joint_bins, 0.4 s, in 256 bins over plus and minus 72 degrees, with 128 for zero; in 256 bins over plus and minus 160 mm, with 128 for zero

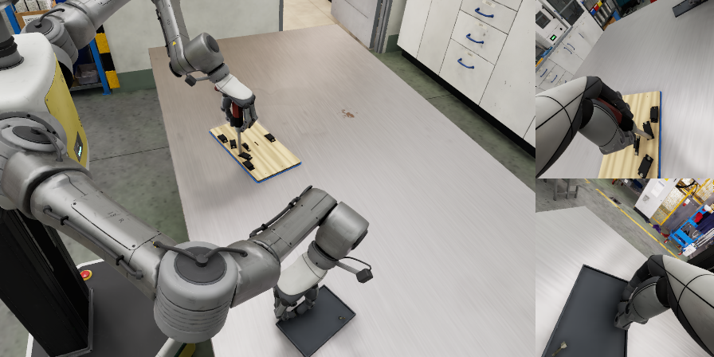R joints 60 69 -73 96 103 -105 -147, 515 -453 7, 1 -3 -100, -99 -12 0, 0, tips 18 39 122, 19 62 124, 7 47 80, -11 43 71. L joints 96 65 -110 135 42 -43 73, 539 105 125, -1 5 -100, -77 64 4, 19, tips 15 -30 134, 26 -65 135, 7 -66 135, -11 -47 60. Torso joints 626. Base. Camera 327 -848 794, 22 70 -67, 95 -30 0

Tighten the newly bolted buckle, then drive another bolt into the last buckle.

128 128 128 128 128 128 128 0 128 128 128 128 128 128 128 128 128 128 128 128 128 128 128 128 128 128 128 10 128 128 128 128 128 128 128 128 128 128 128 128 128 128 128 128
